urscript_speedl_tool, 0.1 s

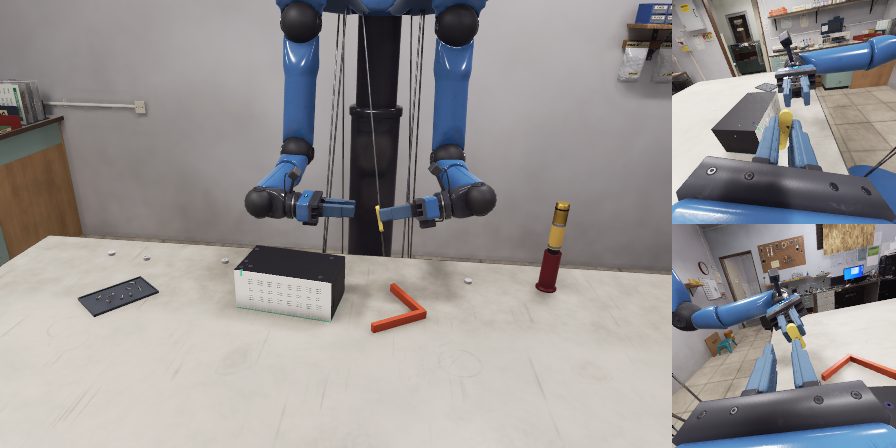R 40 436 1116, 99 1 -13, -13 0 -99, 24. L 121 439 1087, -98 20 3, 9 32 94, 17. Base. Camera 609, 1 39 92, 100 -1 0

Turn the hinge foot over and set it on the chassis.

speedl(in_tool([0.000, 0.000, 0.000, 0.00, 0.00, 0.00]), a=5) # right
rq_move(190) # right
speedl(in_tool([0.076, 0.045, 0.091, -0.15, 0.57, -0.84]), a=5) # left
rq_move(222) # left
set_base([0.000, 0.000, 0.00])
